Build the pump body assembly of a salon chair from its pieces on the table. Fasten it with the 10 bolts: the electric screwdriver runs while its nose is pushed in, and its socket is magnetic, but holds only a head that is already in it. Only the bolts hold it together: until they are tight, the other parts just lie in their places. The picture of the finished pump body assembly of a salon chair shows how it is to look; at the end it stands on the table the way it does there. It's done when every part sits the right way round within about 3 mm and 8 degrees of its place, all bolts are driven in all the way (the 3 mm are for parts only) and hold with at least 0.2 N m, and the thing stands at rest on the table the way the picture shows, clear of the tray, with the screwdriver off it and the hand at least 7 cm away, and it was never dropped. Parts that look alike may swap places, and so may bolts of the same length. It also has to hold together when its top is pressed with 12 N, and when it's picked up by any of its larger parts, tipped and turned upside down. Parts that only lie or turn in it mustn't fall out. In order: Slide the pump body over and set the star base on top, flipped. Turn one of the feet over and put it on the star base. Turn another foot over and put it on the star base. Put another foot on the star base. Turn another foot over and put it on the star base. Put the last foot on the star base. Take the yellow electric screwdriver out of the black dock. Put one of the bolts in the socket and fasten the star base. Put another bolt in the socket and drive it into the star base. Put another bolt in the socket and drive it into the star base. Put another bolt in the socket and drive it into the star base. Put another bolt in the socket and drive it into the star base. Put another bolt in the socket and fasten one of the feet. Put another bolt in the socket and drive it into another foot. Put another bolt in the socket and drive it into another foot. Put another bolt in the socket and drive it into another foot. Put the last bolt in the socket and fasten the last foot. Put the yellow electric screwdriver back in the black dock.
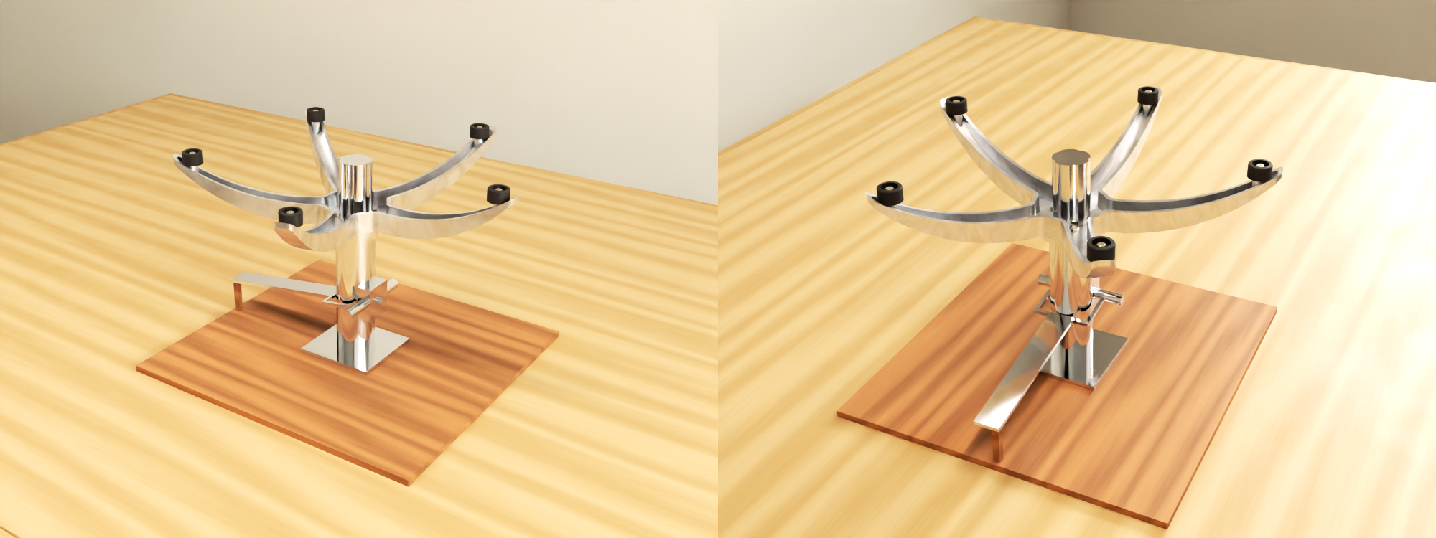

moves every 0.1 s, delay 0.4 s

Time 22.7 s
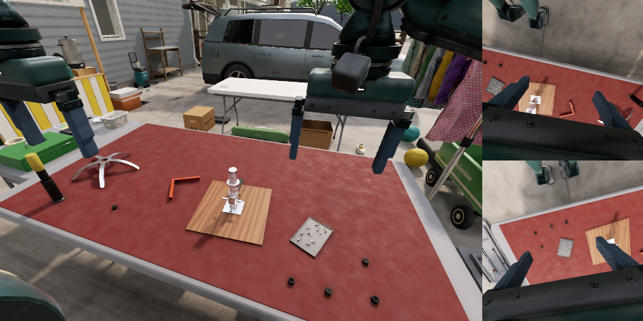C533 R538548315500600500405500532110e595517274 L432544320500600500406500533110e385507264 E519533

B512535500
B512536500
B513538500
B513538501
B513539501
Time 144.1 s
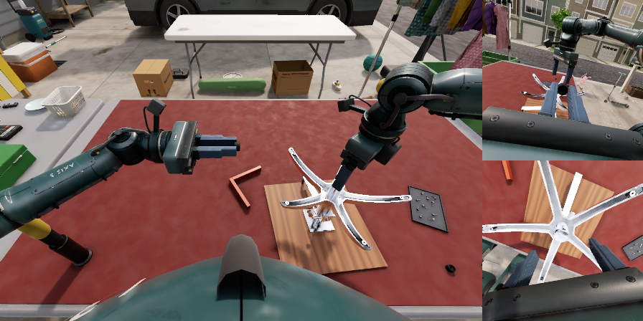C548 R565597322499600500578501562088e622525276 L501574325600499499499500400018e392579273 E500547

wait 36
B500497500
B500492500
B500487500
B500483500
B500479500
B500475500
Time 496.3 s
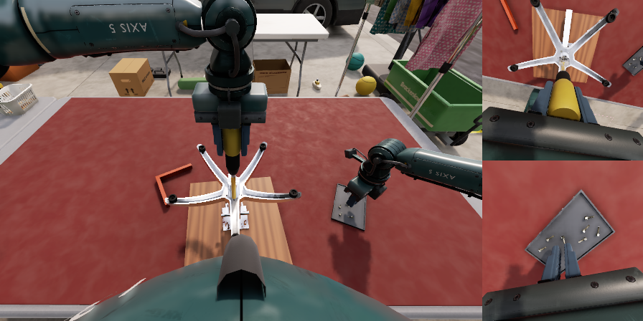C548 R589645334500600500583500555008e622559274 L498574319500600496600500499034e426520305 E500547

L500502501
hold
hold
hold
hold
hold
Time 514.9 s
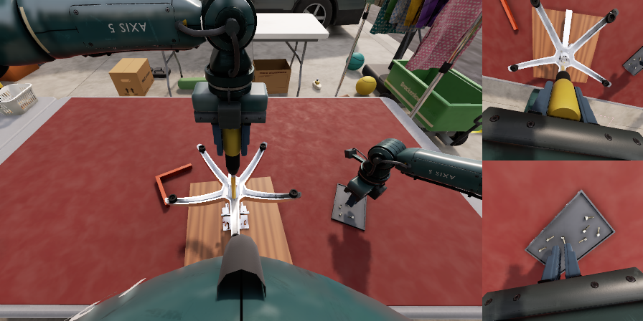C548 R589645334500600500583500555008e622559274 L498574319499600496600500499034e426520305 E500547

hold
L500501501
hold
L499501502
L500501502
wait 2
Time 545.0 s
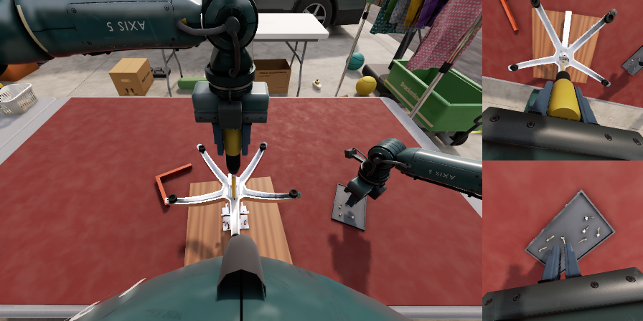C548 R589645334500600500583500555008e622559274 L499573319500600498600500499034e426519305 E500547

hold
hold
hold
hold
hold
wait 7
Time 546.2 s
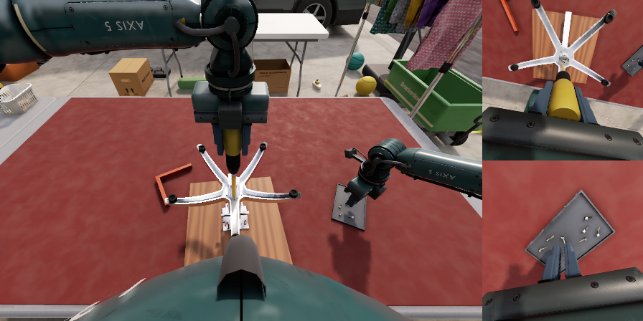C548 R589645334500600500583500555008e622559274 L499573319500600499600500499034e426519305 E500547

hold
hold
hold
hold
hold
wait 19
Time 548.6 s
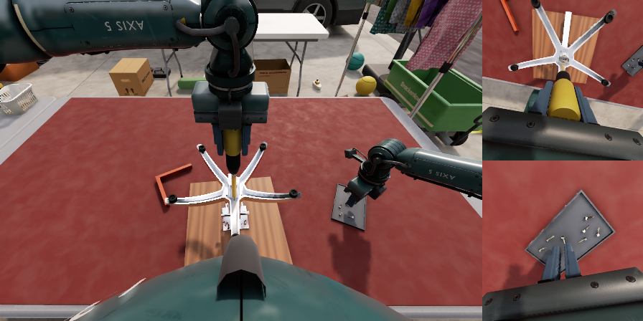C548 R589645334500600500583500555008e622559274 L499573319500600499600500499034e426519305 E500547

hold
hold
hold
hold
hold
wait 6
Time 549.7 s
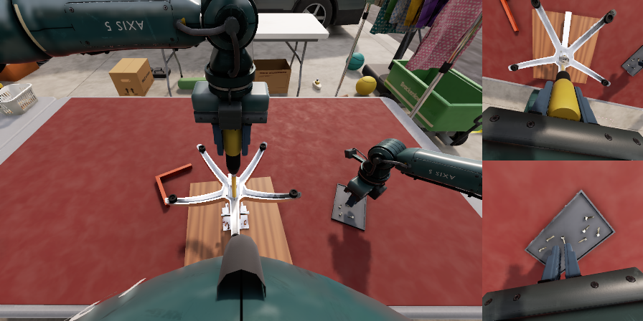C548 R589645334500600500583500555008e622559274 L499573319500600499600500499034e426519305 E500547

hold
hold
hold
hold
hold
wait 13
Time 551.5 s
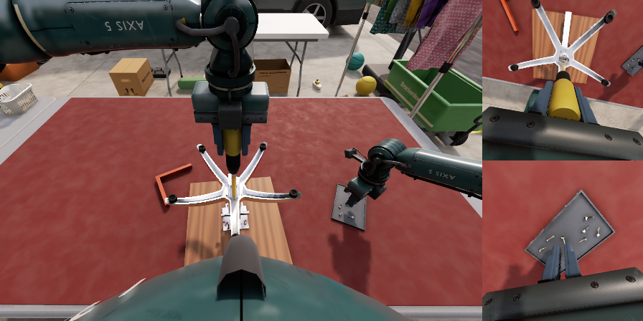C548 R589645334500600500583500555008e622559274 L499573319500600499600500499034e426519305 E500547

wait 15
L499500500
L499501499
L499502499
L500502500
L500502500
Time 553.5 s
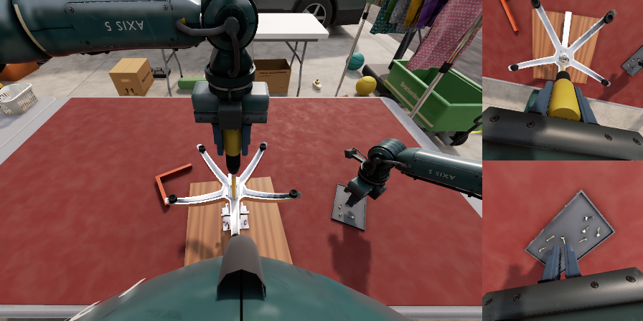C548 R589645334500600500583500555008e622559274 L499573319500600499600500499034e425519305 E500547

L500502500
L499503500
L500502500
L500502500
L500502500
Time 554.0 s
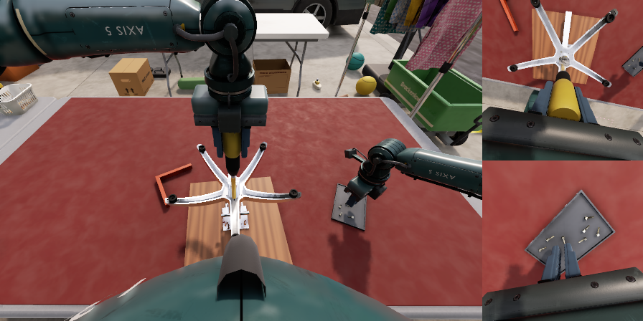C548 R589645334500600500583500555008e622559274 L498575318500600499600500499034e425519305 E500547

L499502500
L499503500
L500499500
L500499500
hold
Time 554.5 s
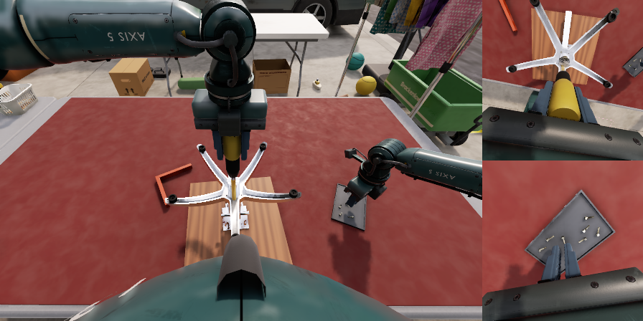C548 R589645334500600500583500555008e622559274 L498576318500600499600500499034e425520305 E500547

hold
hold
hold
hold
hold
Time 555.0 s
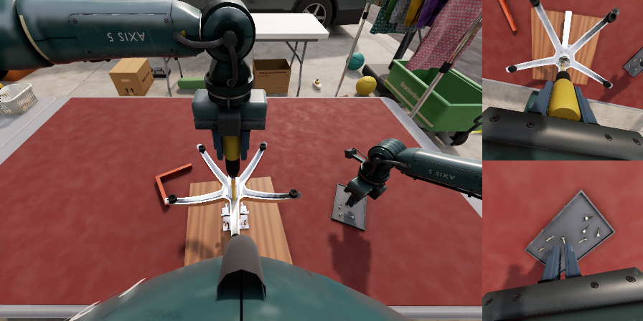C548 R589645334500600500583500555008e622559274 L498576318500600499600500499034e425520305 E500547

hold
hold
L499500500
L499502500
L499504500
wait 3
L500503500
hold
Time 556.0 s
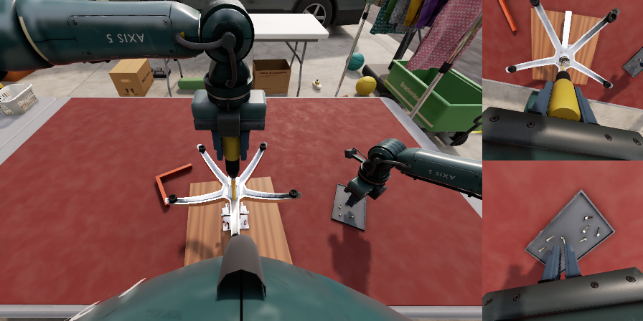C548 R589645334500600500583500555008e622559274 L498577319500600499600500499034e425521305 E500547

hold
L499504500
hold
L499503500
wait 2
L500504500
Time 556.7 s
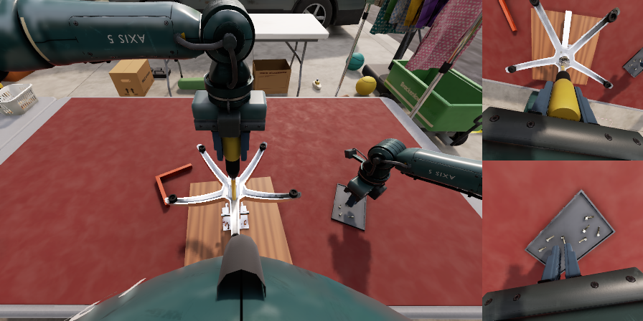C548 R589645334500600500583500555008e622559274 L498577319500600499600500499034e425521305 E500547

hold
hold
L499503500
hold
hold
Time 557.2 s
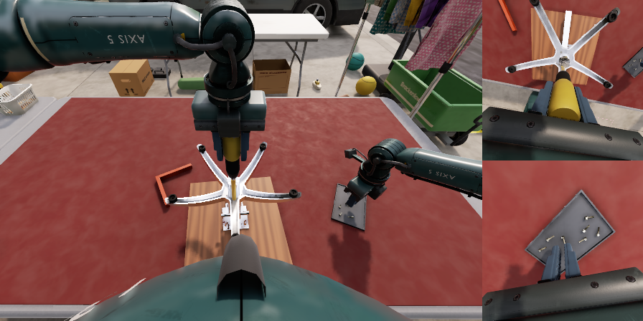C548 R589645334500600500583500555008e622559274 L498577319500600499600500499034e425521305 E500547

hold
hold
L500504500
hold
hold
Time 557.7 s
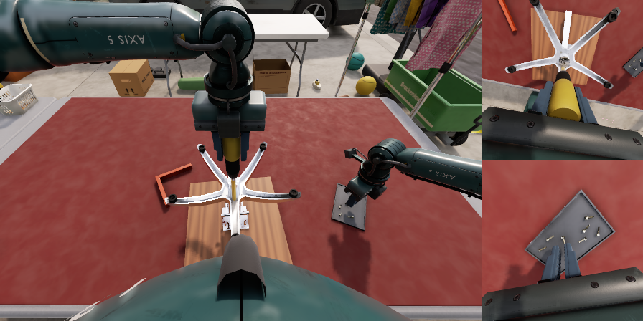C548 R589645334500600500583500555008e622559274 L498577319500600499600500499034e425521305 E500547

L499503500
hold
hold
hold
L500504500
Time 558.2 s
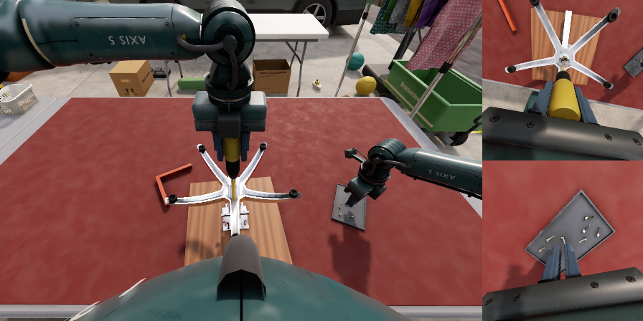C548 R589645334500600500583500555008e622559274 L498577319500600499600500499034e425521305 E500547

hold
hold
hold
hold
hold
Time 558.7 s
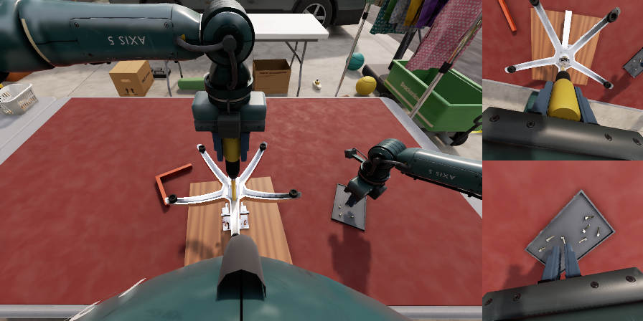C548 R589645334500600500583500555008e622559274 L498577319500600499600500499034e425521305 E500547

hold
L499504500
hold
hold
hold
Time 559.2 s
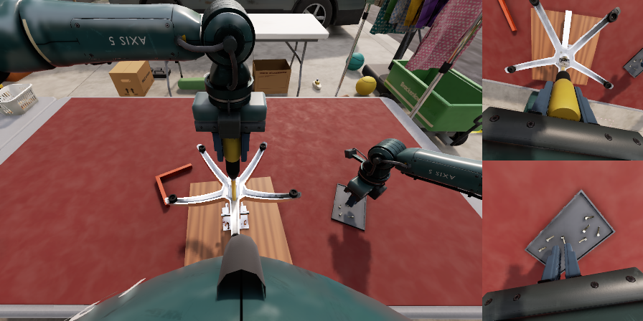C548 R589645334500600500583500555008e622559274 L498577319500600499600500499034e425521305 E500547

hold
hold
hold
hold
L500504500
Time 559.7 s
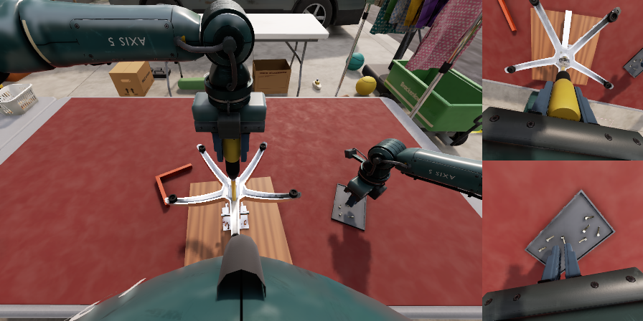C548 R589645334500600500583500555008e622559274 L498577319500600499600500499034e425521305 E500547

hold
hold
L499503500
hold
hold
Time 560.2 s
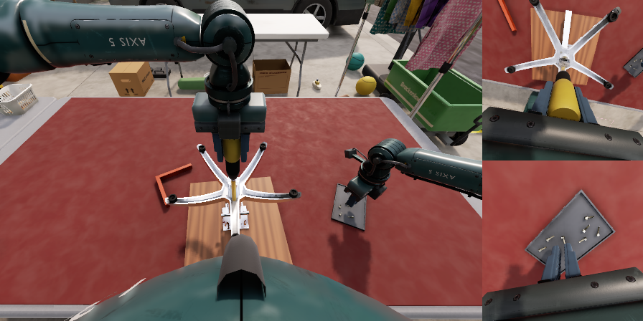C548 R589645334500600500583500555008e622559274 L498578319500600499600500499034e425521305 E500547

hold
hold
hold
Le500539507
hold
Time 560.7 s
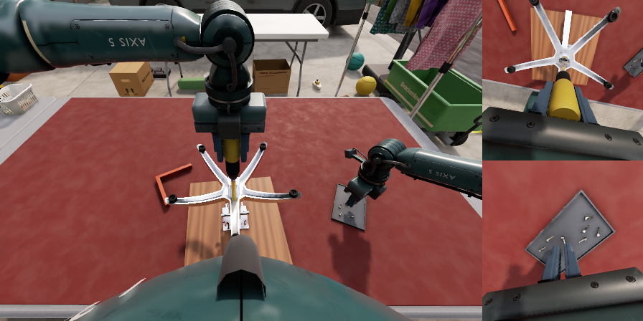C548 R589645334500600500583500555008e622559274 L498578319500600499600500499034e425521305 E500547

hold
hold
hold
hold
L500504500
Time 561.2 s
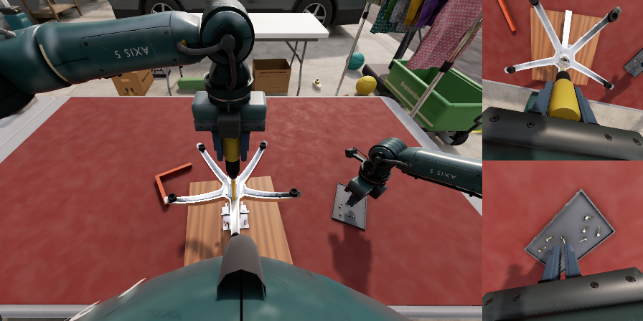C548 R589644334500600500583500555008e623559273 L498577318500600499600500499034e425530307 E500547

hold
hold
hold
hold
hold
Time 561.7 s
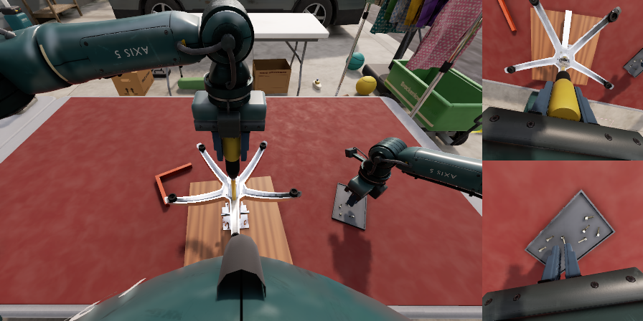C548 R589644334500600500583500555008e623559274 L498577319500600500600500499034e425530307 E500547

hold
hold
hold
hold
hold
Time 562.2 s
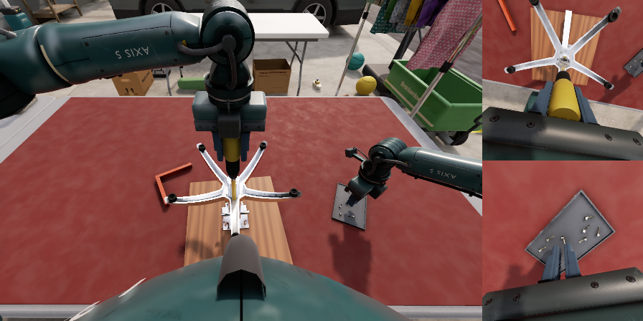C548 R589644334500600500583500555008e623559274 L498577319500600500600500499034e425530307 E500547

hold
hold
hold
hold
hold
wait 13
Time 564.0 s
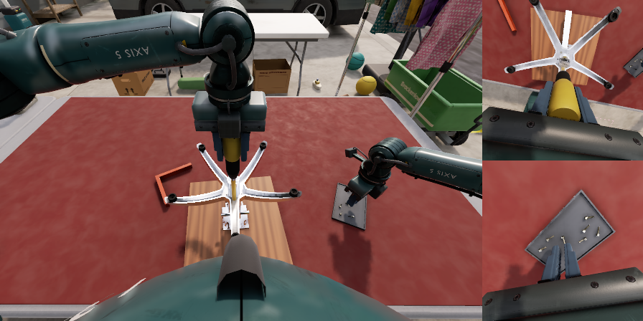C548 R589644334500600500583500555008e623559274 L498577319500600500600500499034e425530307 E500547

hold
hold
hold
hold
hold
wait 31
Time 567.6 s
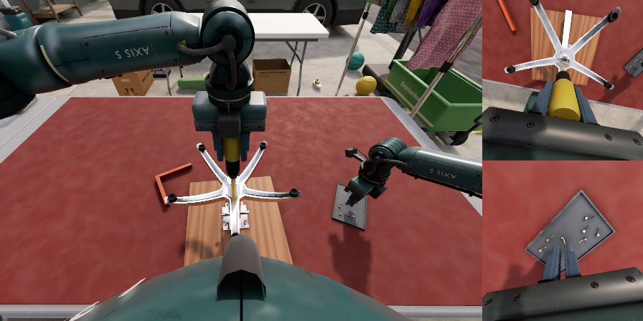C548 R589644334500600500583500555008e623559274 L498577319500600500600500499034e425530307 E500547

R500502500 L499502500
R501505500 L499500500
R501509500 L500498500
R501511501 L500496500
R501510501 L500495500
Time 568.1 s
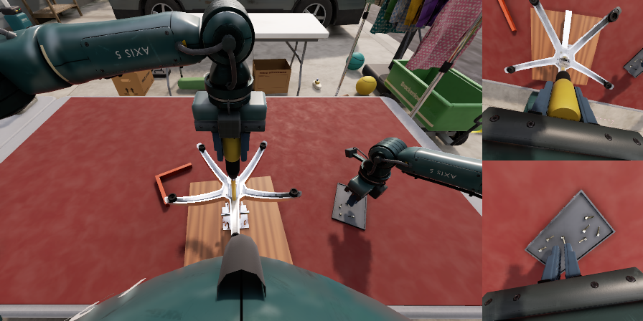C548 R589644334500600500583500555008e623559274 L498577319500600500600500499034e425530307 E500547

R502507500 L500493500
R502505500
R501505500
R500504500
R500502500
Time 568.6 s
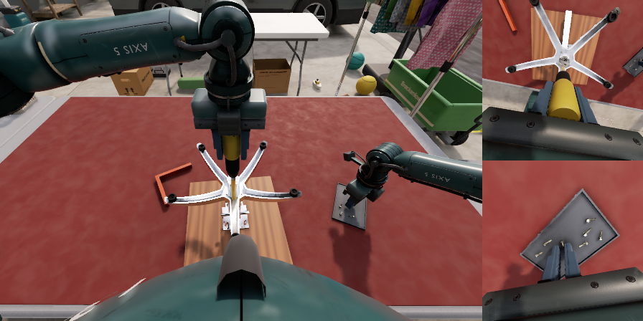C548 R589648334500600500583500555008e622561274 L498576318500600499600500499034e425529307 E500547

R500501500
hold
R500500500500500500491
hold
hold
hold
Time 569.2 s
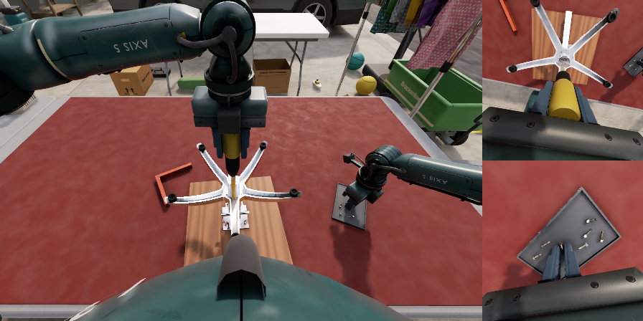C548 R590650334500600500583500555008e621562274 L498575319500600499600500499034e425529307 E500547

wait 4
R500499500
R500497500
R501494500
R501491500
R500491500
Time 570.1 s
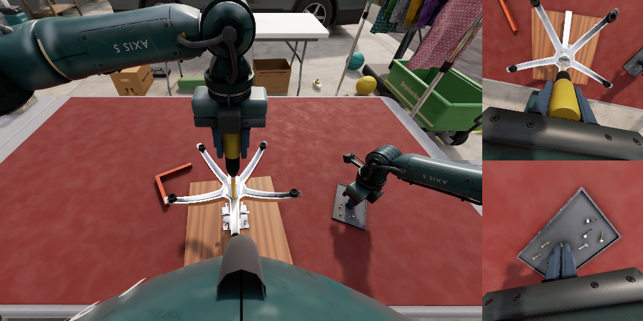C548 R590650334500600500583500555002e621562274 L498575319500600499600500499034e425529307 E500547

hold
hold
hold
R500500500
hold
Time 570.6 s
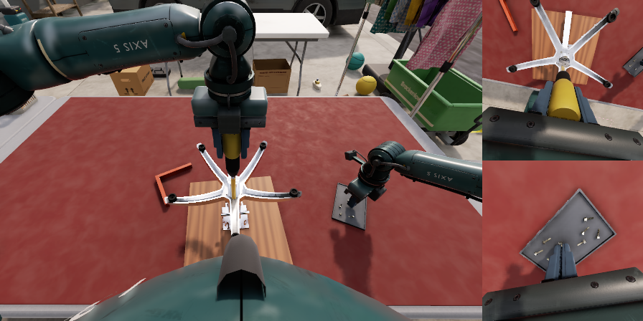C548 R590647334500600500583500555002e622560274 L498575319500600499600500499034e425529307 E500547

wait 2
R499498500500500501500 L500497500
R497494501500498503500 L500495499
R494487502501495507500 L500489499
R491481503502492512500 L499481499
R486473503503488517500 L499472499
R482465503504485523500 L500467499e502479497
R478459503506482527500 L503466501e505474496
R476456505508481530500 L508468504
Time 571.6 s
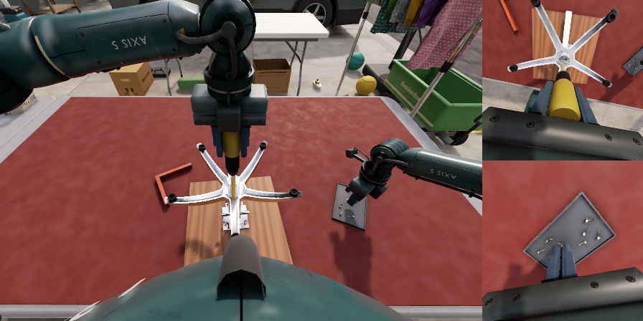C548 R589644335496600500581503558002e623559273 L498573318500600499600500499034e425528307 E500547

R472456505510481530500 L515475508e517480498
R469458504511483529500 L522482513e524479497
R465463502512485528500 L529489518
R462469502513487527500 L536494521
R458476502514488525500 L539497521
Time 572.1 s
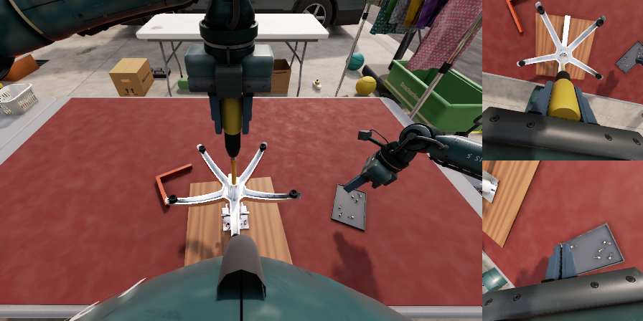C548 R579626337455589503555526579002e627557267 L499558319500600499600500499034e428519305 E500547

R454483500513490523500 L535500518
R452487498513493522500 L527501514
R453488498513494520500e488520505 L518501511
R456488497512495518500 L510500507
R458488496510497516500
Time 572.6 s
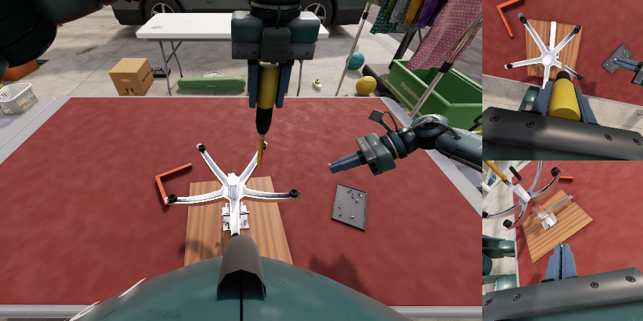C548 R560608338417556502519524595002e626561266 L515552328499600499600501499034e446512305 E500547

R463491495508498512500
R469492495506499508500 L500499500
R476494496503499505500
R483494496
R488496496
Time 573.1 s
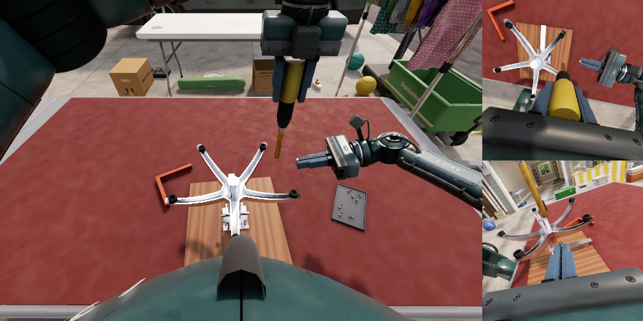C548 R536602337403524502503505600002e620572269 L524553333500600499600500499034e457513305 E500547

R492498497
R495499499
hold
hold
hold
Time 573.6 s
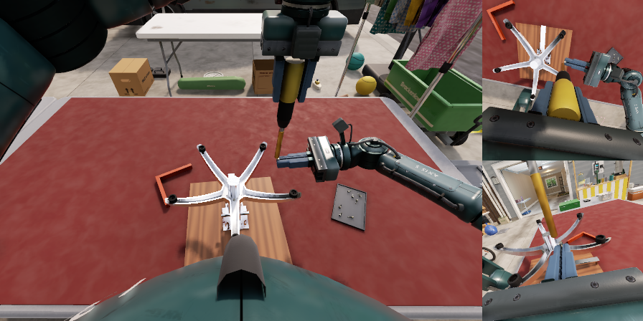C548 R525598335401516501501500600002e616577270 L524553333500600499600500499034e457513305 E500547

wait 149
R500499499497500500500
R501498498492500500500
R501496498487500500500
R501495497486500500500
R500495497489500500500
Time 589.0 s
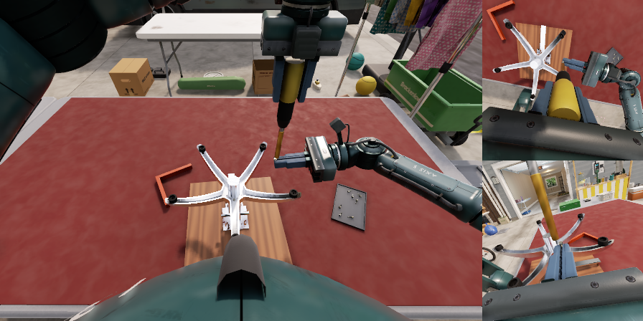C548 R523598335401516501501500600002e616577271 L524553333500600499600500499034e457513305 E500547

R500496498
hold
R500498500
R500499500500500500500
hold
